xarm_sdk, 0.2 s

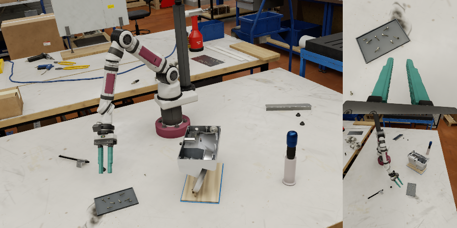R 270 -383 69, 57 -27 -77, -57 -81 -14, 26. Camera 1382 -471 818, -85 29 -45, 37 92 -10
arm.set_servo_cartesian([270.0, -382.6, 68.7, -170.0, -38.4, -41.3])
arm.set_gripper_position(277)

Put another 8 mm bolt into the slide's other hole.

arm.set_servo_cartesian([266.9, -362.8, 63.2, -170.0, -41.1, -32.4])
